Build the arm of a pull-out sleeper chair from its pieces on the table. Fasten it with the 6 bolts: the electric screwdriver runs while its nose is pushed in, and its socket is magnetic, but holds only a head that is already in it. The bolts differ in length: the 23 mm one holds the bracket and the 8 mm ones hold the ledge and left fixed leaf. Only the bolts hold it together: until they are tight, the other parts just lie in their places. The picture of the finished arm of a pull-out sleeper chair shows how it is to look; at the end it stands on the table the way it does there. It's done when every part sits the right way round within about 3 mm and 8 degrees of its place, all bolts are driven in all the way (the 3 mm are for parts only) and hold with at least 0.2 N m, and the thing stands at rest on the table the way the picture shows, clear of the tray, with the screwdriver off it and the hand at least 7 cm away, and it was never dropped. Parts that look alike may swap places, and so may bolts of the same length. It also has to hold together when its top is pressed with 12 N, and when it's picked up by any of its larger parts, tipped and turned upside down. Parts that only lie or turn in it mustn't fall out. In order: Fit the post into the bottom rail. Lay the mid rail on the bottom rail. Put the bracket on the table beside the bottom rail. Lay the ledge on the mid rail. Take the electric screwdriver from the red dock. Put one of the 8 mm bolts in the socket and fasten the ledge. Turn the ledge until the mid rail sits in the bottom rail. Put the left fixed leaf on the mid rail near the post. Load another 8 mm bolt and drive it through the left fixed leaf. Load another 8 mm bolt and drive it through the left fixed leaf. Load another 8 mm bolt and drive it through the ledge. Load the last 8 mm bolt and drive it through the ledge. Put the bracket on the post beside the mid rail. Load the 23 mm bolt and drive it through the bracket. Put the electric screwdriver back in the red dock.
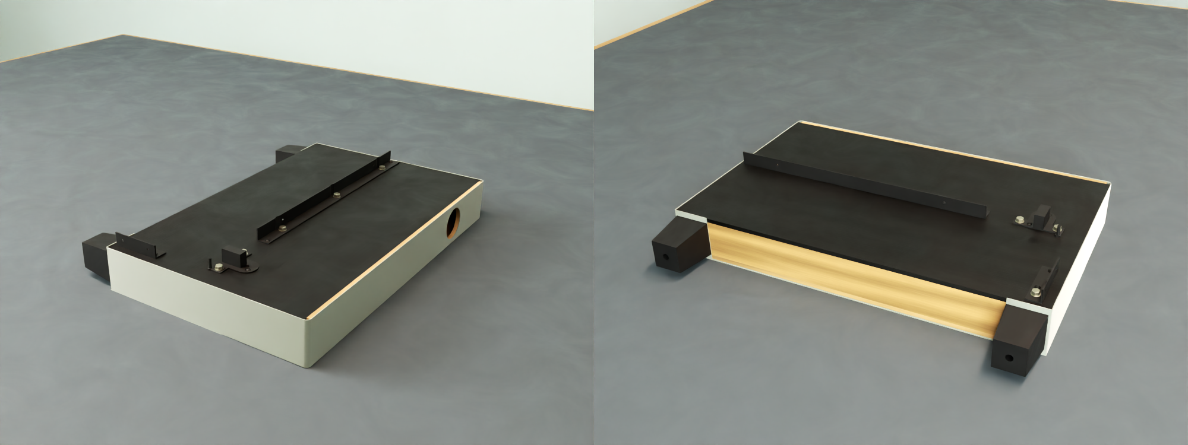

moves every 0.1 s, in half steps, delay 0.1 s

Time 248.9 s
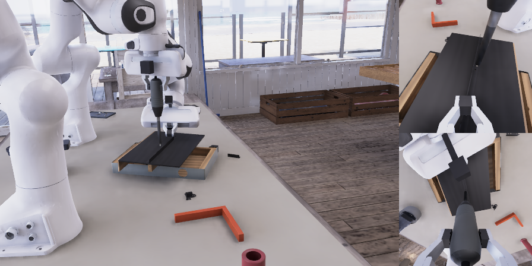C518 R467554525500600500589500455037e399456438 L473596540497556417400496501000e405470583

hold
hold
hold
hold
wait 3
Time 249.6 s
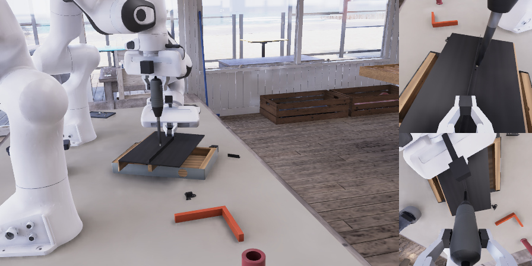C518 R467554525500600500589500455037e399456438 L473596540497556417400496501000e405470583

hold
hold
hold
hold
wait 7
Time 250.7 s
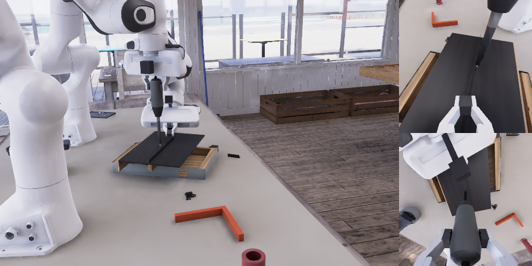C518 R467554525500600500589500455037e399456438 L473596540497556417400496501000e405470583

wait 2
R499500502 L500502500
R501502502 L500506500
R503504503 L500510500
R502506501 L500508500
R500506500 L500508500
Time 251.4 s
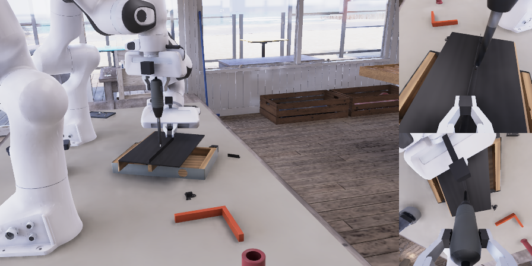C518 R467554525500600500589500455037e400456438 L473597540497556417400496501000e406471583

R500506500 L500506500
L499506502
hold
R500498500 L502504501
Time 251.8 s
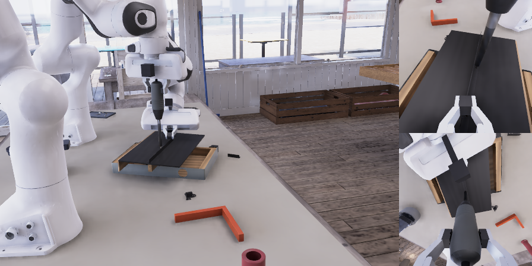C518 R467556525499600500589500455037e400456439 L473598540497556417400496501000e407471582

hold
hold
L498504501
hold
hold
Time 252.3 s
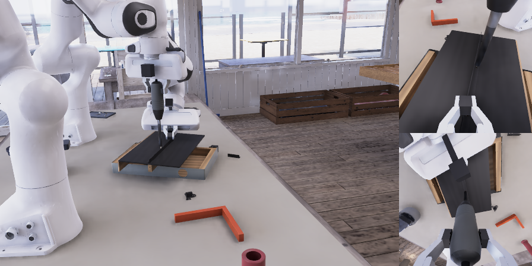C518 R467556525500600500589500455037e400456439 L473598540497556417400497501000e407472582

L500504500
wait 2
R500500500
R500502500
R500502500
R500500500
